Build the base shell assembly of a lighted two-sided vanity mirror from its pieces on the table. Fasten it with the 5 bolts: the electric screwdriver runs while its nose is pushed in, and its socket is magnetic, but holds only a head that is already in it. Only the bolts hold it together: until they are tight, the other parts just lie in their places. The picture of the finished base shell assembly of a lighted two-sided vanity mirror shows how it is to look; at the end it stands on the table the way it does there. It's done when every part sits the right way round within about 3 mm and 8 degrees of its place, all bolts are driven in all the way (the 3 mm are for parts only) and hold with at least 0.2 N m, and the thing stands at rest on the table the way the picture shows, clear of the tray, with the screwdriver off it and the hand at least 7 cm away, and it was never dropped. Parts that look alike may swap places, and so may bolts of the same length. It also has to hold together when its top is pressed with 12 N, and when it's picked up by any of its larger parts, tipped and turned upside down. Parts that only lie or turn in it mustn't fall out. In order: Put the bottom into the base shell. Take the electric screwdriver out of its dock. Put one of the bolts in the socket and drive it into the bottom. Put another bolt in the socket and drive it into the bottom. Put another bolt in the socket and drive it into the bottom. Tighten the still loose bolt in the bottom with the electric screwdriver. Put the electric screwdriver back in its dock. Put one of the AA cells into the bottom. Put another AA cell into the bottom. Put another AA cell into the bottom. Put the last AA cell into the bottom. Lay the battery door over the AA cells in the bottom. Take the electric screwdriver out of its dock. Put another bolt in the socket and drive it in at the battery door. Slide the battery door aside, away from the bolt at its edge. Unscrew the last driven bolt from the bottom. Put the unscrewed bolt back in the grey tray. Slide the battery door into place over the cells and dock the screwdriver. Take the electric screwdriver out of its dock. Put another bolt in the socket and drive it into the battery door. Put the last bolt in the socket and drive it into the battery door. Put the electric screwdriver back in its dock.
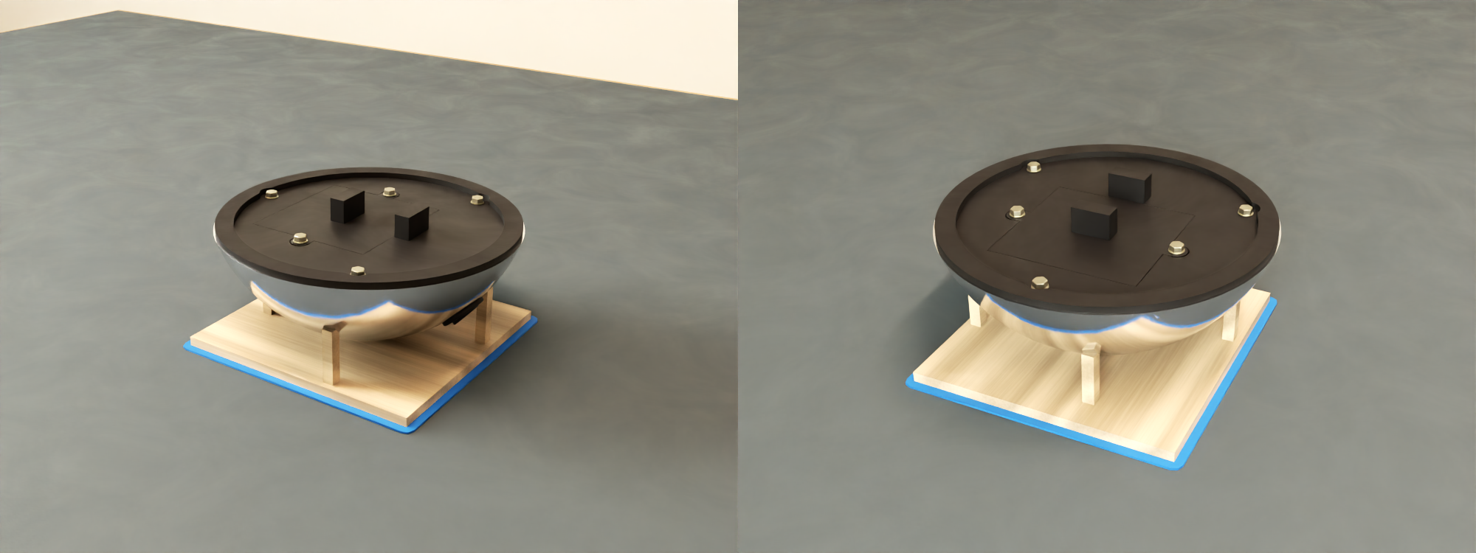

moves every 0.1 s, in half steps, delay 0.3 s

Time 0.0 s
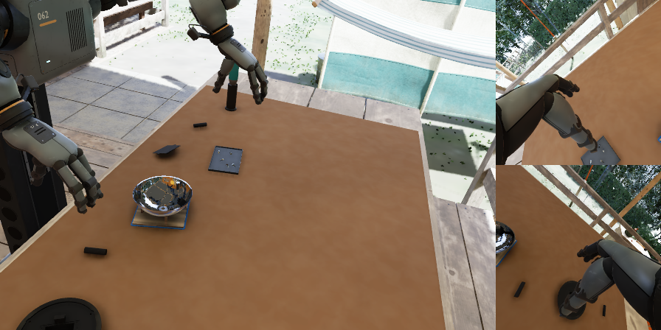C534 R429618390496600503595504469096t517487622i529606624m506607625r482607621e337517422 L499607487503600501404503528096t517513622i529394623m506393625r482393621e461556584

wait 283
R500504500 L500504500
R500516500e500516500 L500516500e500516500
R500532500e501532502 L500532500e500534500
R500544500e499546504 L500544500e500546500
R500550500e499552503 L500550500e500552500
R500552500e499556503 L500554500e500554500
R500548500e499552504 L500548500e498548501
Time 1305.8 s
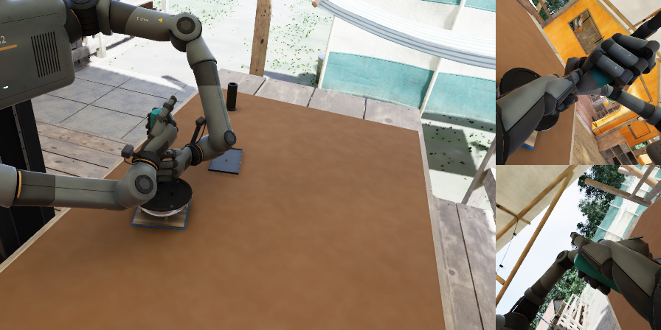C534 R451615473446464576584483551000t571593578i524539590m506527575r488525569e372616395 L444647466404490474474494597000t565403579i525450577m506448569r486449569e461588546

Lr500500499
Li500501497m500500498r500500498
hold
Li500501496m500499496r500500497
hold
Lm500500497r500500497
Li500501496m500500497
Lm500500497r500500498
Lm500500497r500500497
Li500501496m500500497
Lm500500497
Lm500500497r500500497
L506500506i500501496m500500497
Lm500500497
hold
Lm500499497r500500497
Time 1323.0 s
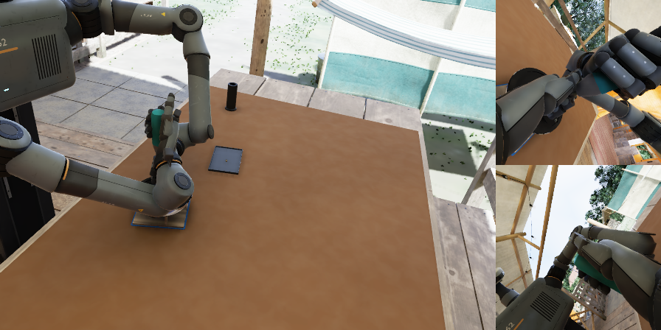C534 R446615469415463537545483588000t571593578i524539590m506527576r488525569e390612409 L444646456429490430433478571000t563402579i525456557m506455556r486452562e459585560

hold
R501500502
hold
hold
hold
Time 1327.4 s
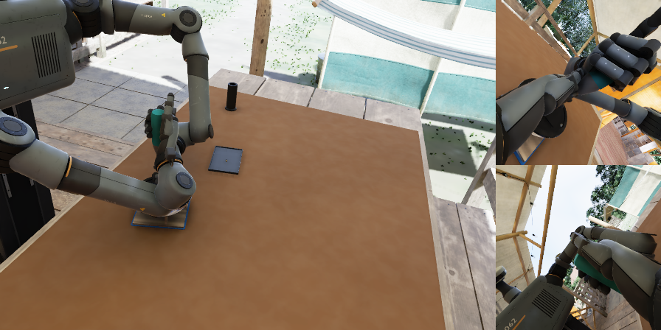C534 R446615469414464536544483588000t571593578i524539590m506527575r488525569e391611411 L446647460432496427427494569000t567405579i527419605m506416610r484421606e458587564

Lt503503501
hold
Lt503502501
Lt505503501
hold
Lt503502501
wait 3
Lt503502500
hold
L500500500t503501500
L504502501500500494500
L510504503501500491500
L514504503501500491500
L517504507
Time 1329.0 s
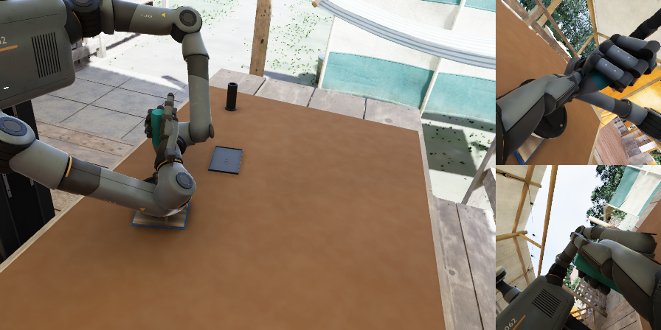C534 R446615469414464536544483588000t571593578i524539590m506527575r488525569e391611411 L446647460431496427428495569000t567405579i527419605m506416610r484421606e458587564

L522502513501498497500t502501500
L523500522499496498500t499500500
L523500524500494500500t498499500
L521500524500488500500
L519500529500476500500
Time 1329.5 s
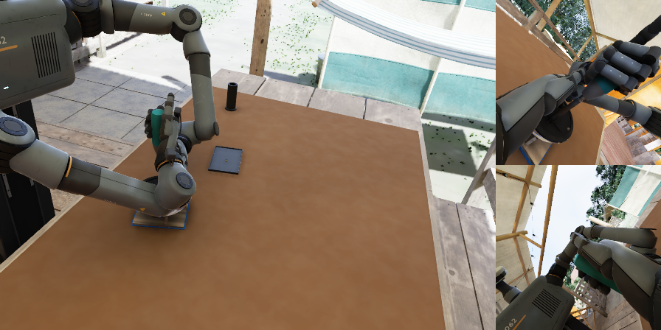C534 R446615469414463536544483588000t571593578i524539590m506527575r488525569e391611411 L450648462432500427427498568000t570406580i527419605m506416610r484421606e457586564

L513500531500468500500t499500500
L512498534500464500500t499500500
L509498526500470500500
L505500513500484500500
hold
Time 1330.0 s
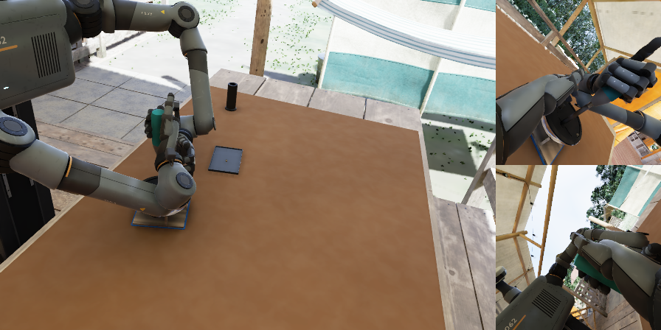C534 R446615469414463536544483588000t571593578i524539590m506527575r488525569e391611411 L456648470451500413413499549000t567405579i527419605m506416610r484421606e453587576

hold
hold
hold
hold
hold
hold
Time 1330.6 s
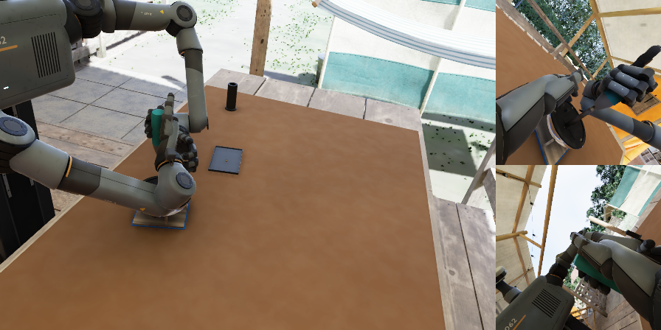C534 R446615469414463536544483588000t571593578i524539590m506527575r488525569e391611411 L456648471457500410410499543000t567405579i527419605m506416610r484421606e451587579

R501500502501506497500
R504500505499518498500
R504500505499528498500
R504500505501532497500
R505500507501532497500
R505500507500532500500
R506500506500532500500
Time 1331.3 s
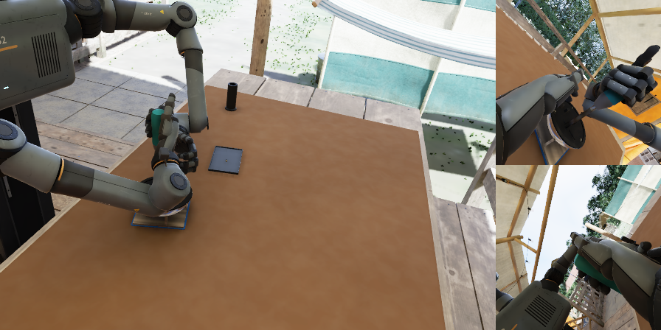C534 R447615471420464548557483581000t571593578i524539590m506527575r488525569e385612404 L456648471457500410410499543000t567405579i527419605m506416610r484421606e451587579

R506500506499532498500
R506500506499532498500
R506500504500532500500
R506500504500532500500
R506500504499532498500
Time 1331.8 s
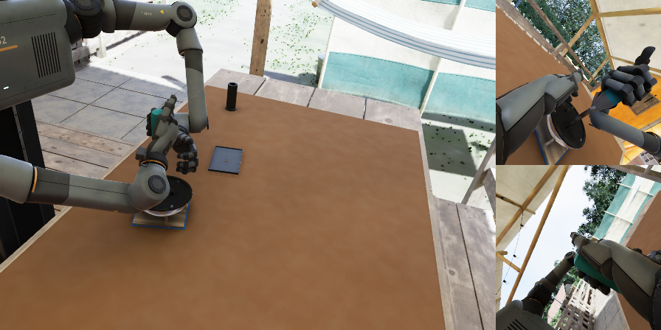C534 R449615473436464568576483563000t571593578i524539590m506527575r488525569e377614397 L457648471457500410410499543000t567405579i527419605m506416610r484421606e451587579

R506500504498532501500 L500500500
R506500504498532501500
R508500504500532500500
R508500504500532500500
R508500504498532501500
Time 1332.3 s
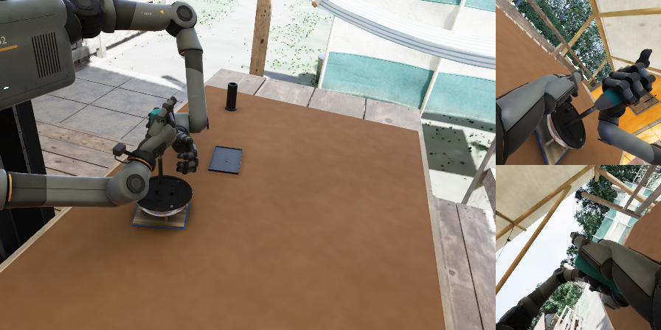C534 R452615474458464583591483538000t571593578i524539590m506527575r488525569e366619393 L457648471457500410410499543000t567405579i527419605m506416610r484421606e451587579

R508500504501532502500
R507500502501534502500
R507500502499534503500
R507500502501532502500
R506500500501532502500
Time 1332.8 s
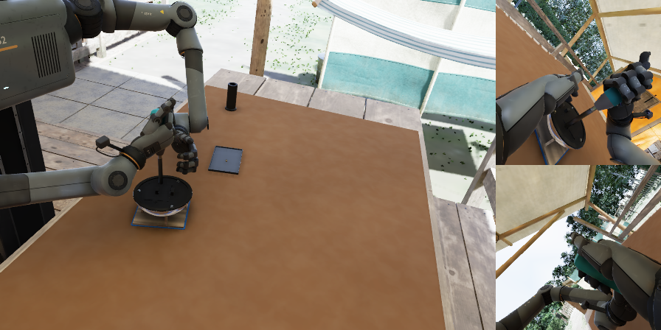C534 R455615475484464592598482510000t571593578i524539590m506527575r488525569e355629394 L457648471457500410410499543000t567405579i527419605m506416610r484421606e451587579

R506500500501532502500
R506500500501534502500
R506502500501528504500
R504502499
hold
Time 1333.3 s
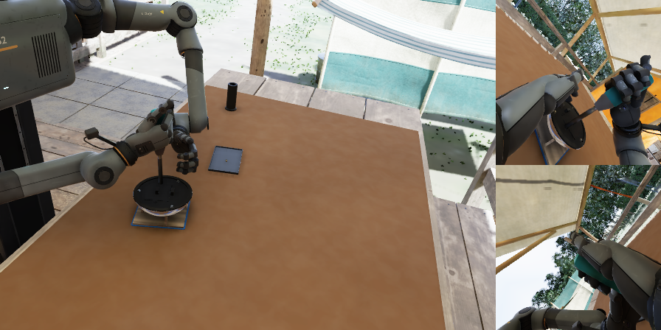C534 R458615474511464593596482481000t571593578i524539590m506527575r488525569e343643406 L457648471457500410410498543000t567405579i527419605m506416610r484421606e451587579

R499502498501502504500
hold
R498502501
hold
hold
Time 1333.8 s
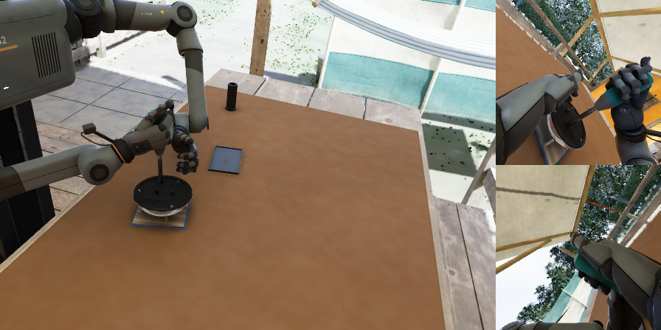C534 R460615474523464590593482469000t572593578i524539590m506527575r488525569e339649415 L457648471457500410410498543000t567405579i527419605m506416610r484421606e451587579

hold
hold
hold
hold
hold
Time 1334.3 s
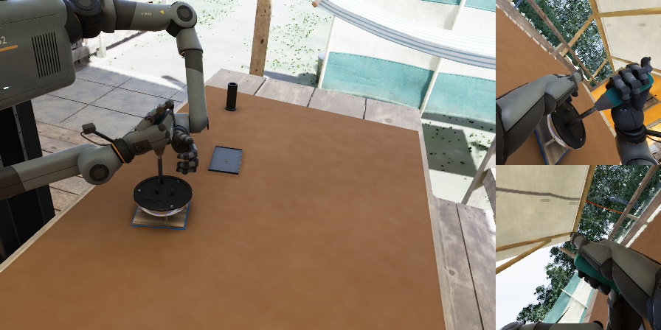C534 R460615474523464590593482469000t572593578i524539590m506527575r488525569e339649415 L457648471457500410410498543000t567405579i527419605m506416610r484421606e451587579

hold
hold
hold
hold
hold
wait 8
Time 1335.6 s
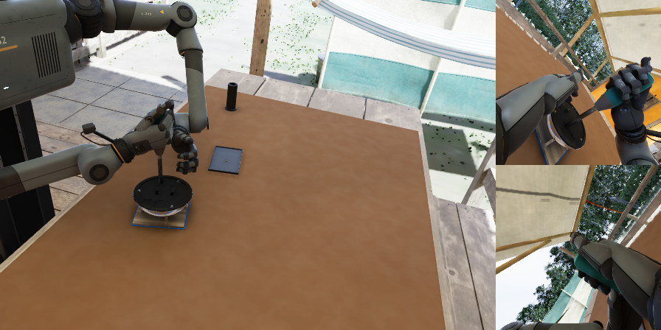C534 R460615474523464590593482469000t572593578i524539590m506527575r488525569e339649415 L457648471457500410410499543000t567405579i527419605m506416610r484421606e451587579

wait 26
L495500493499500503500
L489500481497500503500
L485498471496500506500
L484498467494500506500
L482498468494500506500
L482500468494500506500
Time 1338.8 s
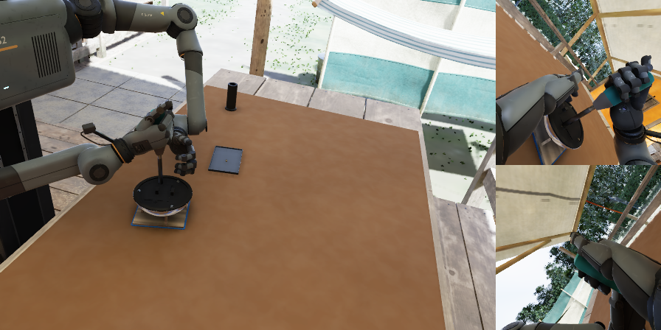C534 R460615474523464590593482469000t572593578i524539590m506527575r488525569e339649415 L455647468457497410410497543000t567405579i527419605m506416610r484421606e452590577

L483498470494500506500
L487496475496500508500
L489496481496500508500
L488496483496500508500
L487496481497500510500
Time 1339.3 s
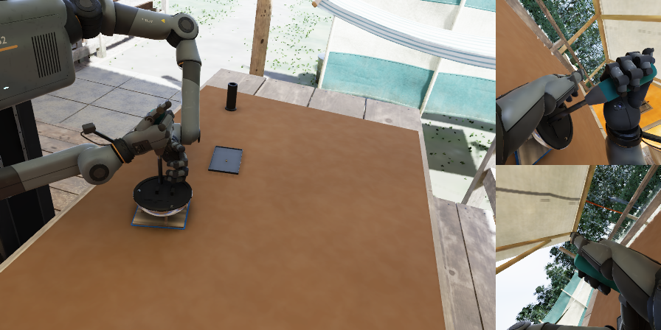C534 R460615474523464590593482469000t572593578i524539590m506527575r488525569e339649415 L451647460457490410410494544000t567405579i527419605m506416610r484421606e453595573

L489496481497500510500
L493498486496500508500
L495498493
hold
hold
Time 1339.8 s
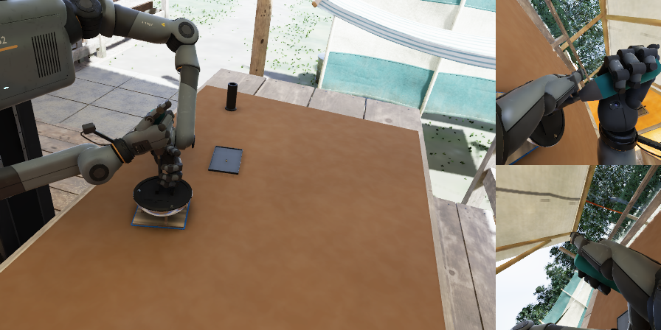C534 R460615474523464590593482469000t572593578i524539590m506527575r488525569e339649415 L449645455458484411411488544000t567405579i527419605m506416610r484421606e454598570

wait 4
L499500498
L496500495
hold
L496498495
L496498495
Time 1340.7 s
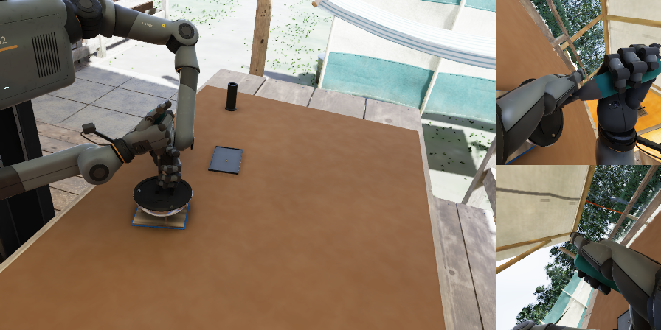C534 R460615474523464590593482469000t572593578i524539590m506527575r488525569e339649415 L448645455458483411411488544000t567405579i527419605m506416610r484421606e454598569

L496498495
L496500495
L496500495500498500500
L496498495e502500493
L496498495
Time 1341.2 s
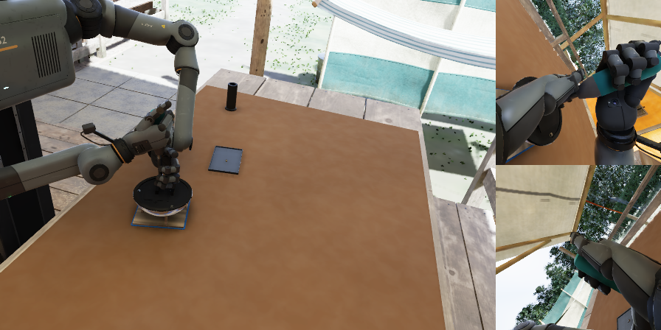C534 R460615474523464590593482469000t572593578i524539590m506527575r488525569e339649415 L447645454458483411411488544000t567405579i527419605m506416610r484421606e454599569

L496498495
R498498501499500498500 L498500501
hold
Lt501500500
hold
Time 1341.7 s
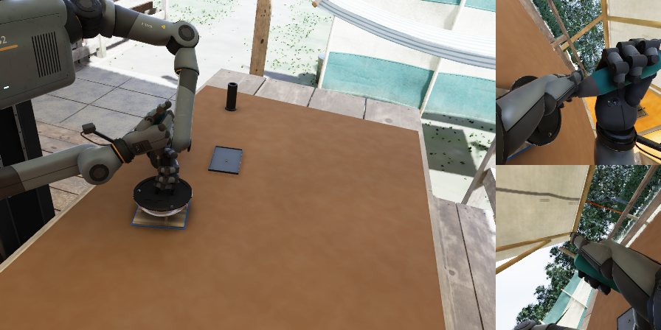C534 R459615474522464591593481469000t571593578i524539590m506527575r488525569e339649415 L447645453459482410411488543000t566405579i527419605m506416610r484421606e454599568

hold
hold
hold
hold
hold
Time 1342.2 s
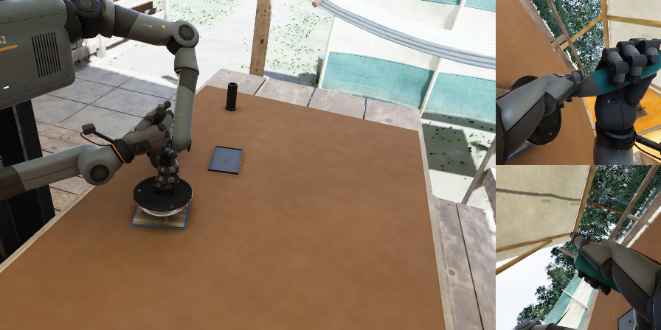C534 R459615474522463590593481469000t571593578i524539590m506527575r488525569e339649415 L447645453459483410411488543000t567405579i527419605m506416610r484421606e454599568

Lt499500500
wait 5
Lt501501500
hold
hold
Lt501500500
hold
hold
Lt501500501
hold
R500498500499500503500
hold
hold
hold
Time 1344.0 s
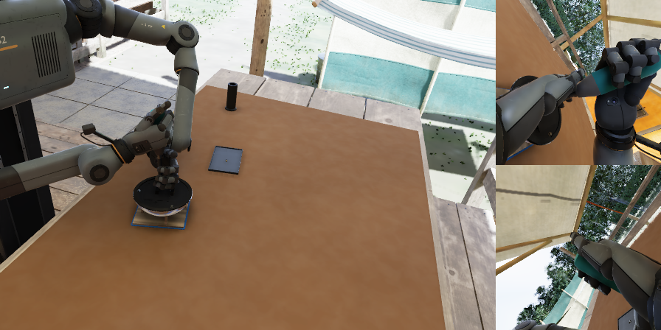C534 R459615474522463590593481469000t571593578i524539590m506527575r488525569e339649415 L447645453459483410411488543000t568405580i527419605m506416610r484421606e454599568

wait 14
L498496501496500501500
L497496499494500502500
L497496499496502501500
L499496498497502503500
Lt502501500
Lt501500500
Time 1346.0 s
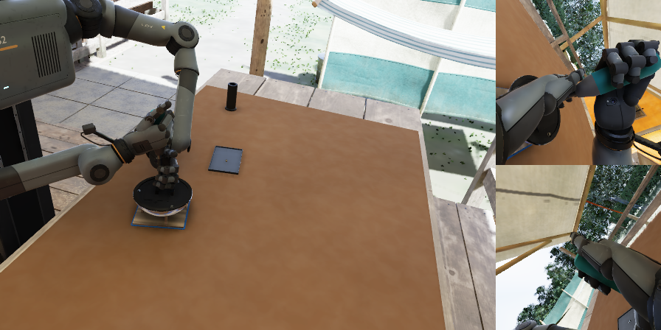C534 R460615474522463590593481469000t571593578i524539590m506527575r488525569e339649415 L447645453459480411411488544000t568405580i527419605m506416610r484421606e454600568

Lt500500499
hold
R498498501497500503500 L498500501t499500500
hold
Lt499500500i500505498m500505498r500505498
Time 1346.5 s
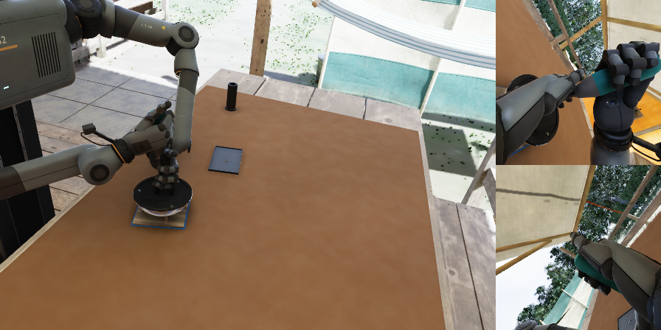C534 R460615474522463590593481469000t571593578i524539590m506527575r488525569e339649415 L447644453459479411411487544000t568405579i527419605m506416610r484421606e454600567

Li499513493m500514493r501513492
Lm500514492r501513492
Li499511492m500513491r501512491
Li499510491m500511490r501510490
Li499509491m500510490r501509490
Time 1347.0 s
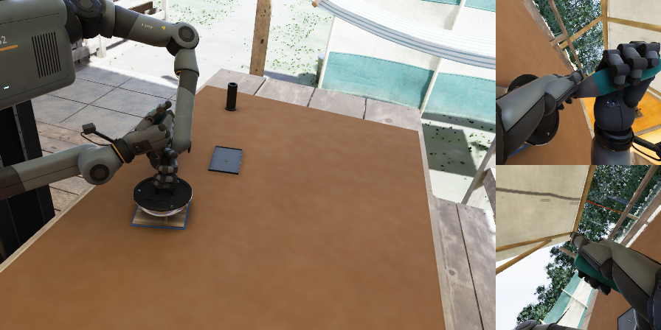C534 R460615474522464590593482469000t571593578i524539590m506527575r488525569e339649415 L447644453459479412411487545000t566405579i527428600m506425606r485430601e454600567

Li500508490m500508489r500508490
Li500506490m500507489r500507489
Li500506490m500507489r500506489
Li500506489m500507488r500506489
Li500506489m500507488r500506488
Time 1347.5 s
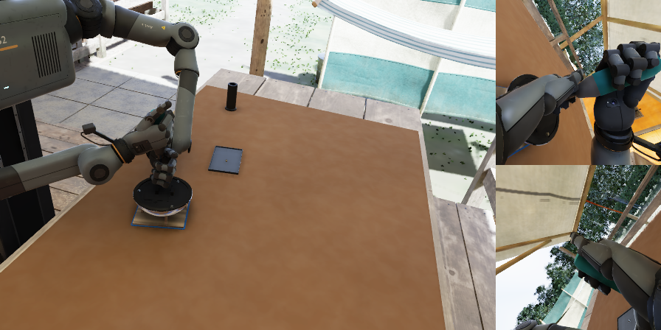C534 R460615474522464590593482469000t571593578i524539590m506527575r488525569e339649415 L447644453459479412411487545000t566405579i526443584m506442588r486447583e454600567

L498498501i500500499m500502497r500502497
Li500500499
R500500500 Lm500499500r500500501
Li500500499m500500499
hold
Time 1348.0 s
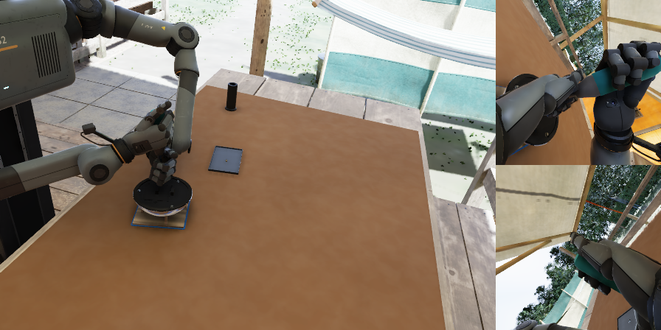C534 R460615474523463590593482469000t571593578i524539590m506527575r488525569e339649415 L447644452458478412412487545000t566405579i525448576m506450576r486453571e454600567

Lm500500499
Lr500500499
Lm500500498
Lr500500499
Lr500500499
Lm500500498
Lr500500499
Lr500500499
Lr500500499
Lr500500499
L499500503501498497500m500500498r500500499
Lr500500499
Lr500500499
Lr500500499
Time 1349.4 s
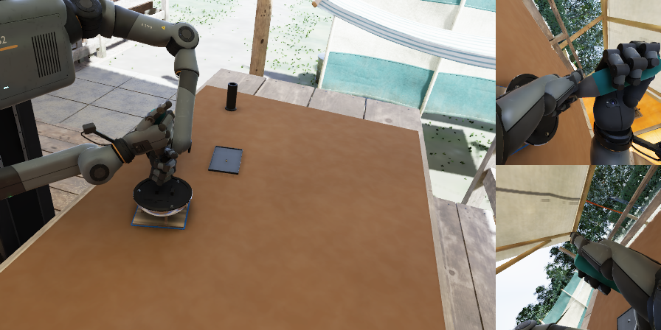C534 R460615474523464590593482469000t571593578i524539590m506527575r488525569e339649415 L447644453458478412412487545000t566404579i525448577m506450573r486453568e454600567

Lr500500499
Lr500500499
Lr500500499
Lr500500499
Lr500500499
Lr500500499
Lr500500499
Lr500500499
Lr500500499
hold
Lr500500499
hold
Lr500500499
hold
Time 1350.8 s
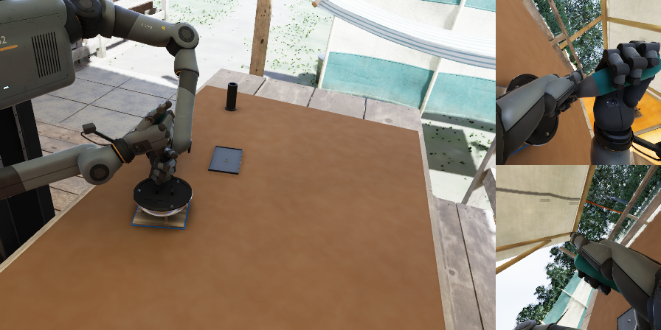C534 R460615474523464590593482469000t571593578i524539590m506527575r488525569e339649415 L447644453458478412412487545000t566404579i525448577m506450572r486453564e454600567

Lr500500499
hold
Lr500500499
hold
Lr500500499
hold
Lr500500499
hold
Lr500500499
hold
Lr500500499
hold
Lr500500499
hold
Lr500500499
hold
Lr500500499
hold
Lr500500499
hold
Lr500500499
hold
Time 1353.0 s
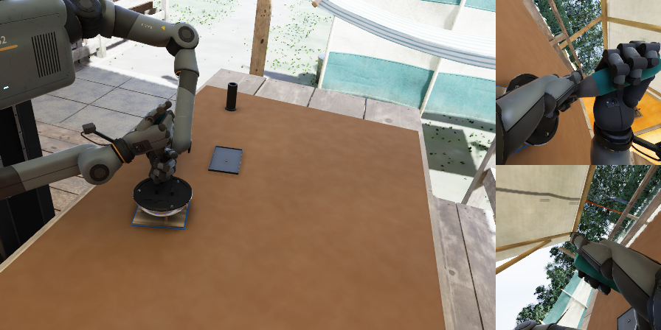C534 R460615474523464590593482469000t571593578i524539590m506527575r488525569e339649415 L447644453458478412412487545000t566404579i525448577m506450572r486455560e454600567

Lr500500499
L498498501499498498500
L498496501497498499500r500500499
L500496500496498499500
L499496498496498499500r500500499
L499496498497498499500
Lm500500499
Li500500499r500500499
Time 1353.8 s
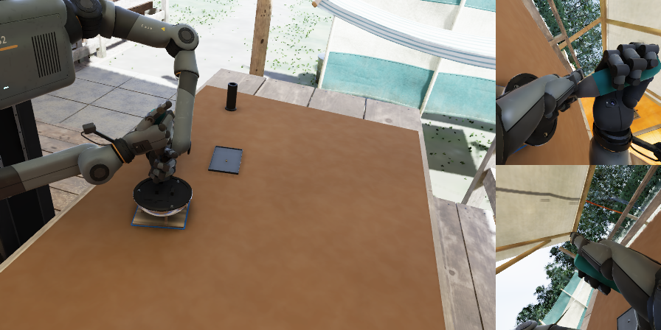C534 R460615474523464590593482469000t571593578i524539590m506527575r488525569e339649415 L447644453459475412411488545000t565404579i525448577m506450571r486456559e454601566

hold
Lm500500499
Lr500500499
hold
Lm500500499
L498496501497500499500r500500499
L497496499496498501500
L499496498496498501500i500500499m500500499
Lm500500499r500500499
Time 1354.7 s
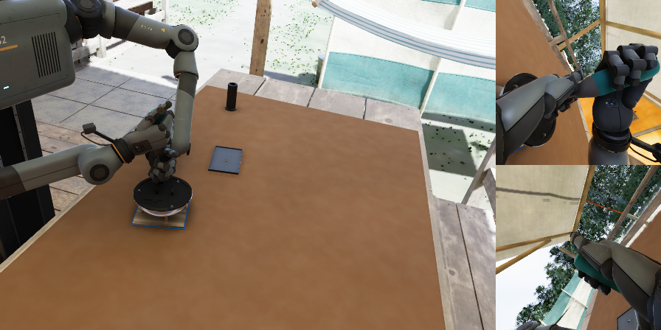C534 R460615474523464590593482469000t571593578i524539590m506527575r488525569e339649415 L447643452459474412411488545000t565404579i525448576m506450571r486456557e454602566

hold
L497498499500500500500i500500499m500500499
Lr500500499
Lm500500499
Li500500499
Lm500500499r500500499
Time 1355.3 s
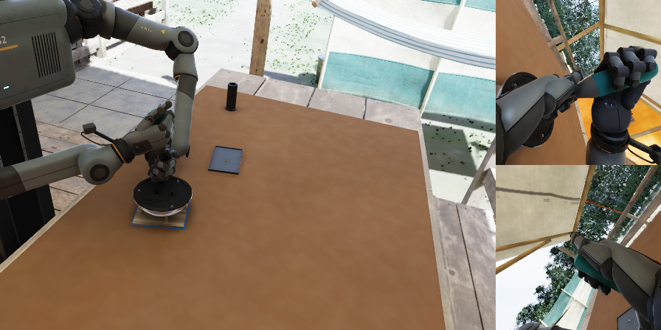C534 R460615474523464590593482469000t571593578i524539590m506527575r488525569e339649415 L447643452460470413411488545000t565404579i525448576m506450570r486457556e454603566

hold
hold
Lm500500499r500500499
hold
hold
Lr500500499
hold
hold
hold
Lr500500499
hold
hold
hold
Lr500500499
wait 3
Lr500500499
hold
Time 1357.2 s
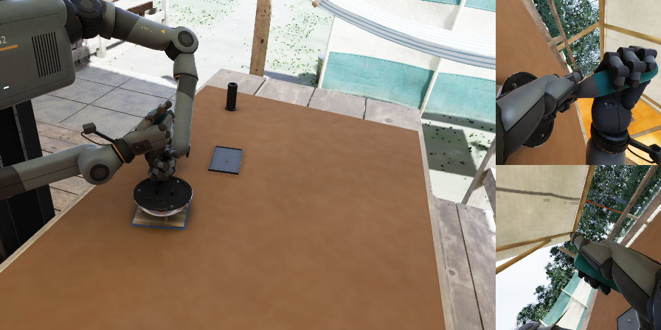C534 R460615474523464590593482469000t571593578i524539590m506527575r488525569e339649415 L447643452460470413411489545000t565404579i525448575m506450569r486458551e454603566

hold
hold
Lr500499499
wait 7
Lr500500501
Li500500498
Li500501498r500499501
Li500501497m500500498
hold
Li500501497m500500497r500499497
Li500501497m500500497
Lm500500497r500499497
Li500501497m500500497r500499498
Lm500500497r500499498
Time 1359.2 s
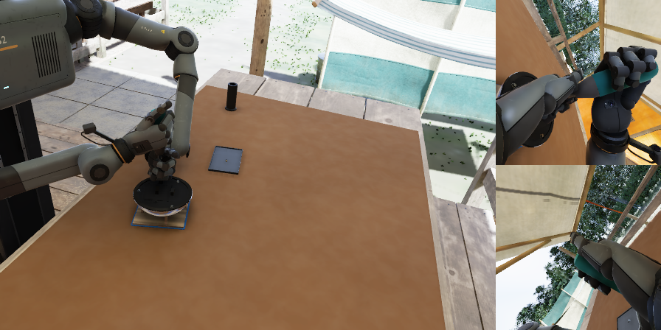C534 R460615474523464590593482469000t571593578i524539590m506527575r488525569e339649415 L447643452460470413411489545000t565404579i525448574m506451568r486458551e454603566

Li500501497r500499498
Lm500500497r500499498
hold
Li500501497m500500496
hold
hold
Li500501497
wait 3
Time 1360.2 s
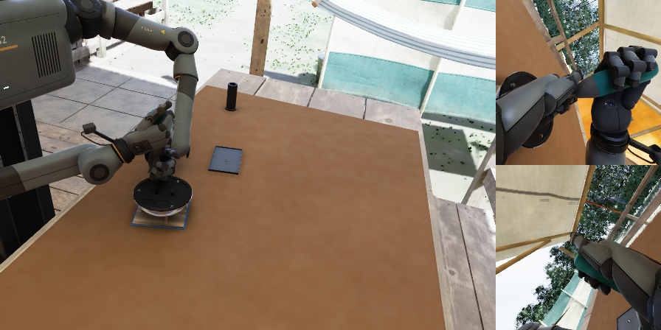C534 R460615474523464590593482469000t571593578i524539590m506527575r488525569e339649415 L447643452460470414411489545000t566404579i525450573m506452566r486458547e454603565

R505498507507502495500 L502500499498500501500t497499500i500501496m500500497
Rr500501495 Lt499500500m500499497
Rm500500494r500501495 Lt501501501
Ri500498494 Li500501497m500499497
Rr500501495 L501500502502498499500
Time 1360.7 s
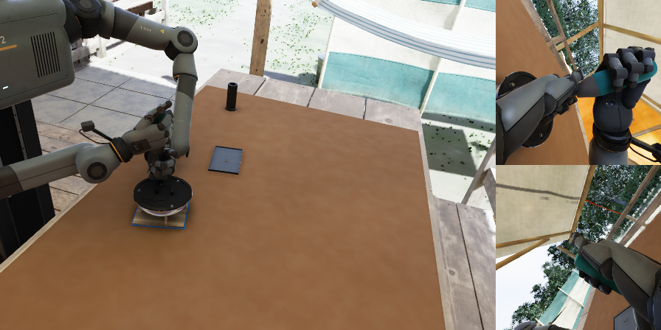C534 R460615473525467591593482468000t570594579i524538587m506528573r488526567e339649415 L447643452459470414412489545000t565404579i525450572m506453564r486459547e454604565

L501500502m500499497
Rr500501495 Li500501497m500499497
Rm500500494
Rr500501495 Lm500499497
Li500500496m500499497
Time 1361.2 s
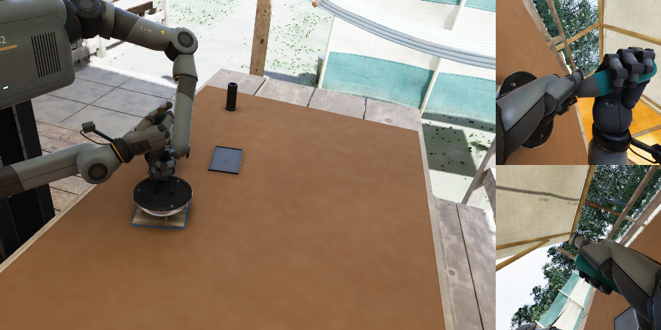C534 R460615473525466591593482468000t570594579i524538586m506527572r488525566e339649415 L447643452460469414411489545000t567405579i525451571m506454562r486459547e454604565

hold
Li500500496m500499497
Rr500501495
Lm500499497
Li500500496m500499497
hold
Lm500499497
Lm500499497
Li500500496m500499497
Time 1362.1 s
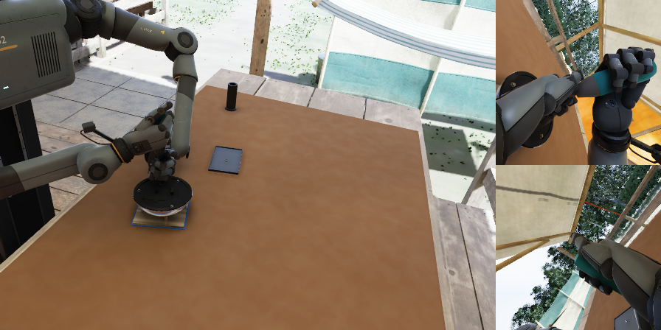C534 R460615473525466591593482468000t570594579i524538586m506527572r488525565e339649415 L447643452460469414411489545000t567405579i525452571m506455560r486459547e454604565

Lm500499497
Lm500499497
Lm500499497
Lm500498497
Lm500499497
hold
Lm500498499
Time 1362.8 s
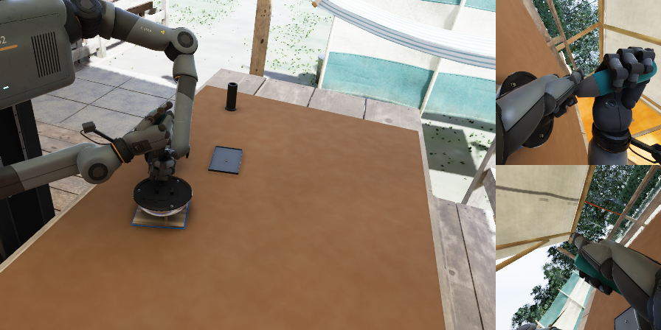C534 R460615473525466591593482468000t570594579i524538586m506527572r488525565e339649415 L447643452460470413411489545000t567405579i525453571m506457556r486459547e454604565

hold
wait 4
R498500501499494498500 L503500501500496500500
R494500502499482498500 L506500498500484500500
R489500500502462499500e546436416 L511498496500464500500
R480500499502436499500r500501495 L519498493500438500500
